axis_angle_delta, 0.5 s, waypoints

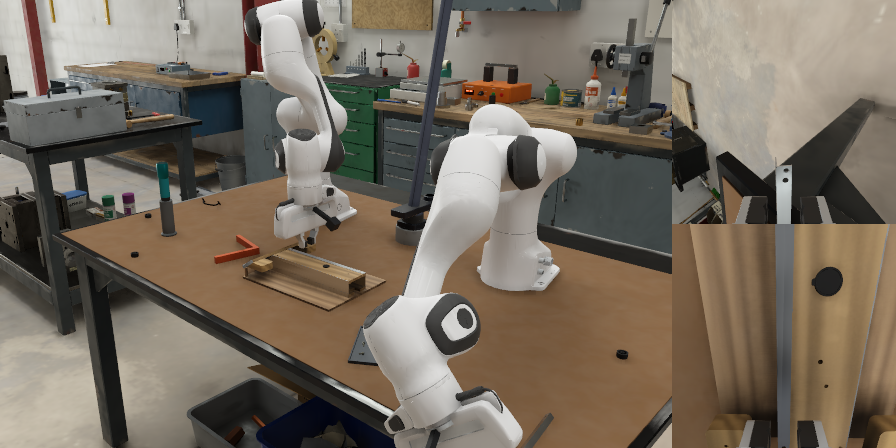R 376 -49 88, -1 2 -100, 100 6 0, 17. L 760 725 22, -8 61 -79, 10 -78 -62, 21. Camera 1456 1134 686, -67 -67 -33, -70 71 -1

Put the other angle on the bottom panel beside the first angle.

left position: -0.1 0.8 -1.0; rotation: 0.43 -0.78 -0.45 0.1
